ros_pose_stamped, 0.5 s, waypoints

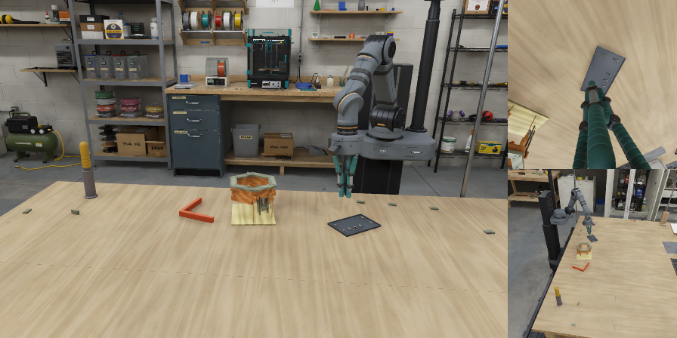R 488 -215 102, 9 4 -100, -13 99 3, 12. Base. Camera 1674 -421 595, -94 -8 -33, -9 100 0
pose: {position: {x: 0.4883, y: -0.2148, z: 0.1024}, orientation: {x: -0.065, y: 0.997, z: 0.020, w: 0.045}}
gripper: {position: 0.0122}
base: {forward: 0.0000, left: 0.0000, turn_left: 0.000}

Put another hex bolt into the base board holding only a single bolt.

pose: {position: {x: 0.5572, y: -0.1804, z: 0.0388}, orientation: {x: 0.048, y: 0.995, z: 0.040, w: 0.080}}
